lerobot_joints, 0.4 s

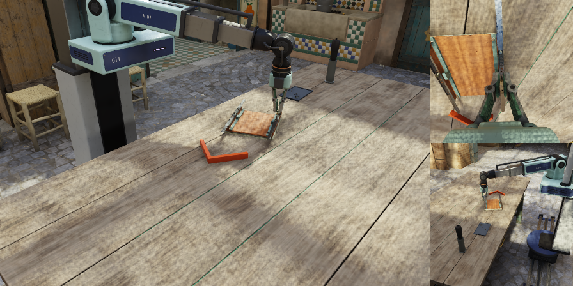R joints -25 81 102 102 0 -81 91, 645 275 80, 0 0 -100, 91 41 0, 6. Torso joints 680. Base. Camera 1292 -750 610, -60 63 -50, 73 68 0
{"j1.pos": -25.0, "j2.pos": 81.1, "j3.pos": 101.9, "j4.pos": 101.9, "j5.pos": -0.5, "j6.pos": -80.8, "j7.pos": 90.7, "grip.pos": 6, "t1.pos": 680.0, "forward.pos": 0.0, "left.pos": 0.0, "turn_left.pos": 0.0}

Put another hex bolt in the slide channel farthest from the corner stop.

{"j1.pos": -25.0, "j2.pos": 80.3, "j3.pos": 102.5, "j4.pos": 102.5, "j5.pos": -0.5, "j6.pos": -80.0, "j7.pos": 90.6, "grip.pos": 7, "t1.pos": 680.0, "forward.pos": 0.0, "left.pos": -0.1, "turn_left.pos": 0.0}
